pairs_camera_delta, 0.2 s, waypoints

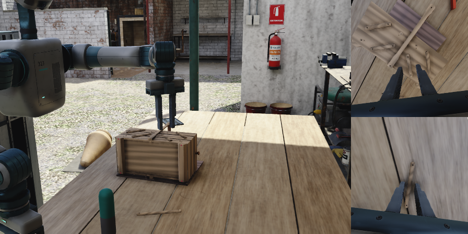R -338 355 798, 1 96 26, -82 -14 55, 27. L -33 29 1280, 2 96 27, 90 -13 42, 36. Base. Camera 1329, -2 -96 -26

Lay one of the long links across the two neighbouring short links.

R: position x=+1 y=+9 z=+3 rotation rx=+0.2 ry=-0.1 rz=-0.3 grip=-2 | L: position x=+0 y=+0 z=+0 | base forward=+0 left=+0 turn_left=+0.0
